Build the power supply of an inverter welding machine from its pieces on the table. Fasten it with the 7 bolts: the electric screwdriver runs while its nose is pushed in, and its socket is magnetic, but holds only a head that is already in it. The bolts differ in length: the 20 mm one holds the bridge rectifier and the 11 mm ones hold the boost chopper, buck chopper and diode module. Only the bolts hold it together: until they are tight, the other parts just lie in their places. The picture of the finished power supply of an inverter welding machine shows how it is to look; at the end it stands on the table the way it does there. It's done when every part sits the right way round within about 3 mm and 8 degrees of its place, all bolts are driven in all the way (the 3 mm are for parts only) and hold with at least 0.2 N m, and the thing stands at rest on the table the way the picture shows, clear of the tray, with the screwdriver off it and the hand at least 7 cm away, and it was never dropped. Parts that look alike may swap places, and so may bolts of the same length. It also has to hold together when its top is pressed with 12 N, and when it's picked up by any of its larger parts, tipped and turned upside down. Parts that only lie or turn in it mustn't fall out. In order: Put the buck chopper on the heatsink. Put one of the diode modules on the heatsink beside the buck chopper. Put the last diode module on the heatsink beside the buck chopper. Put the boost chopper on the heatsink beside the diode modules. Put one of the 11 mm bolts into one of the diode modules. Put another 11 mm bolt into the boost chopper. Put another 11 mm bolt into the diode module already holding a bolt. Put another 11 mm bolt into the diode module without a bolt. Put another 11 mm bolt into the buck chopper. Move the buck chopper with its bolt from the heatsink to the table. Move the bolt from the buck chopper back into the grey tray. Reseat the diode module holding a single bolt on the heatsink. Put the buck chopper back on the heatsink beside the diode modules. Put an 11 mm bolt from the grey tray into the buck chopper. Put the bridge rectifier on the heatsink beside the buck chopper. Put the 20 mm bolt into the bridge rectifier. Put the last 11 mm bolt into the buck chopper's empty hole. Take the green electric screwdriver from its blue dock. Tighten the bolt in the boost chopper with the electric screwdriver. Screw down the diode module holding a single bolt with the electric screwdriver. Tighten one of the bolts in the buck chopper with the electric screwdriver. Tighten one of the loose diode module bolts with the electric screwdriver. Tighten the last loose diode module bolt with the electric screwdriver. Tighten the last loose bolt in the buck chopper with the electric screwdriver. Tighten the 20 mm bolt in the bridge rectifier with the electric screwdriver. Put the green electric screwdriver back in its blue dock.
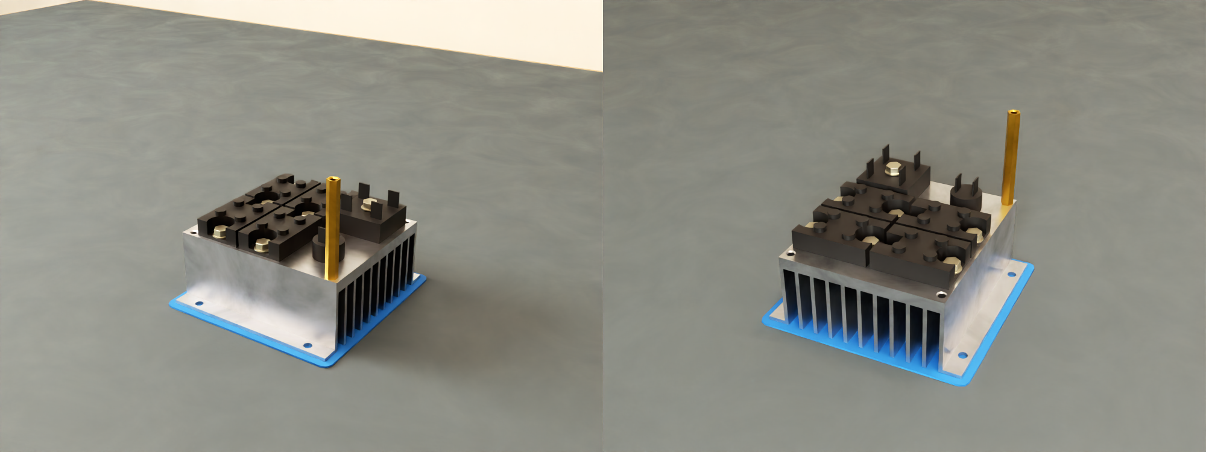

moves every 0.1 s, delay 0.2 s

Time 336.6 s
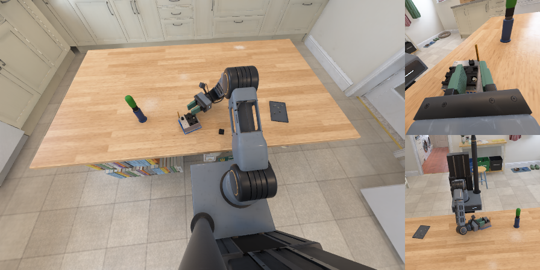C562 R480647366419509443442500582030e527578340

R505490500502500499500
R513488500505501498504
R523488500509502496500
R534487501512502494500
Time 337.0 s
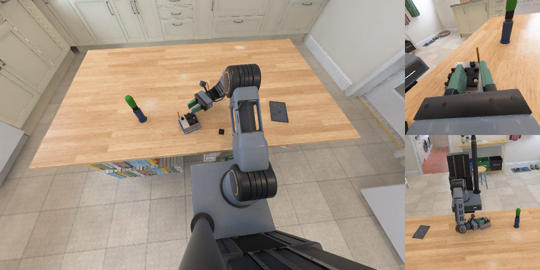C562 R482644366419511443443499582030e528576339

R545489501516501493500
R552492501519501491500
R555494502521500490500
R554496503521499489500
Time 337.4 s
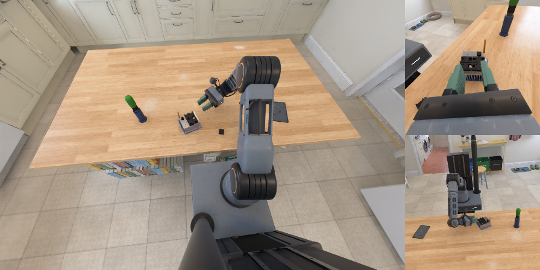C562 R498639367419529449444487582034e536566333

R556499503520498488500
R558501501520496487500
R559502501519495486500
R558503502518494486500
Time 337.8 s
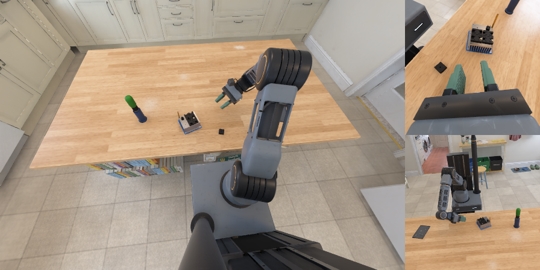C562 R522638368426556462440473575034e545556324

R559504502517493486500
R559504501516492485500
R559504501514491484500
R558504502513490484500
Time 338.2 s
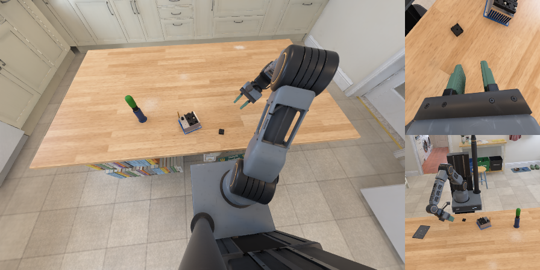C562 R547639368443578474428468561034e552551317

R557508502511488484500
R555512501509487484500
R554516500507486485500
R553518499506486486500
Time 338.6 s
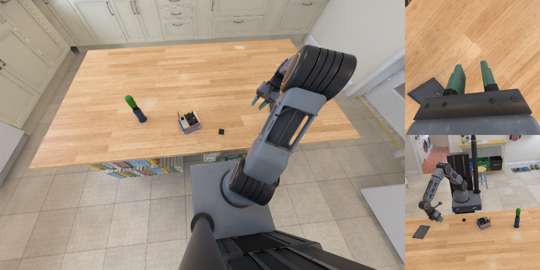C562 R571641369466592482413476544034e556550313

R552519499504486487500
R548520499502486488500
R538518501502489490500
R526515501501492493500
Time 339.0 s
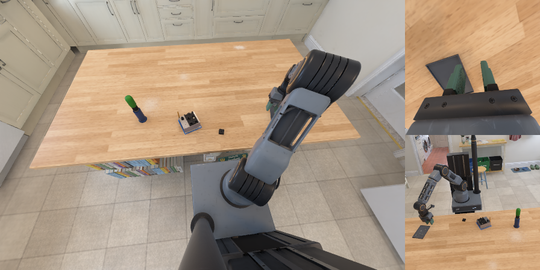C562 R594649368487598485403491524034e562553315

R514511501500495496500
R506507501
R502503500
hold
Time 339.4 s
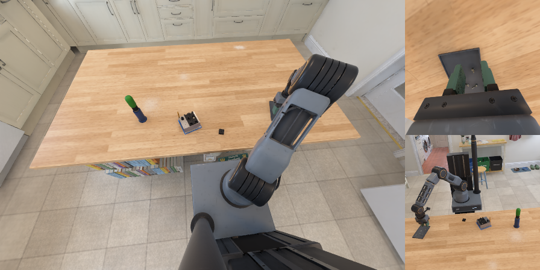C562 R603655368497599485401499514034e566557317

hold
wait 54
R500501500500500500479
R500502500
R500503500
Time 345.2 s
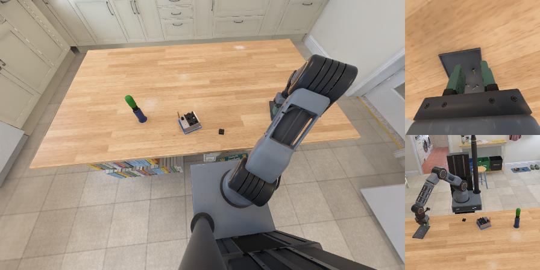C562 R604655368497599485401500514034e567558317

R500504499500499500500
R500506499
R501508500
R501509500500499500500
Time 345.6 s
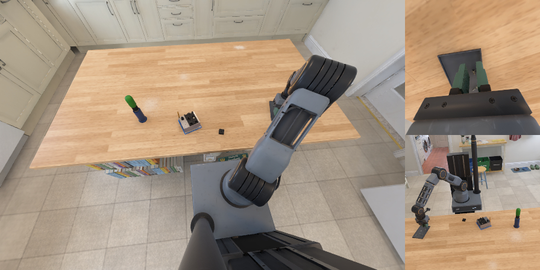C562 R604657368498599485401500513014e567558318

R501508500
R500507500
R500506501
R500505501
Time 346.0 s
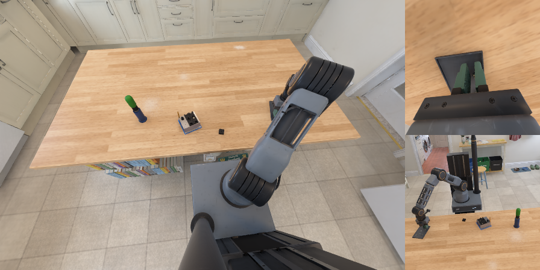C562 R604660368498599485401500512013e568560319

R500503500
R500502500
R500502500
hold
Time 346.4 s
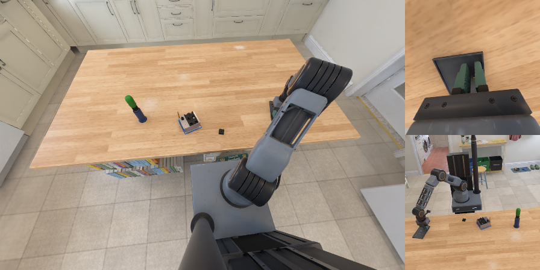C562 R604662368498599485401500512013e568561320

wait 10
R499500499
hold
hold
hold
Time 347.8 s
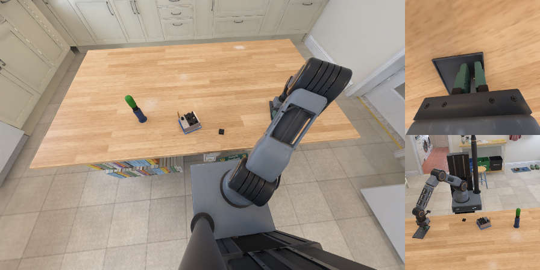C562 R604662368498599485401500512013e568561320

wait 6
R500500500500500500487
hold
hold
hold
hold
hold
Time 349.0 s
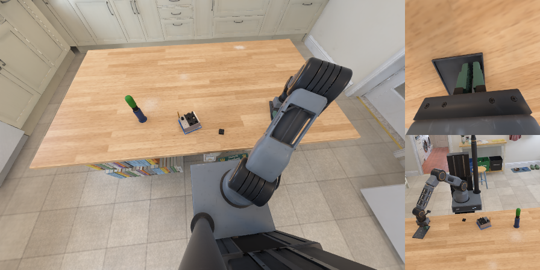C562 R604662368498599485401500512007e568561320

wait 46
R500498500
R500495500
R497489499501501501500
R492484499501504502500
R483477498500507504500
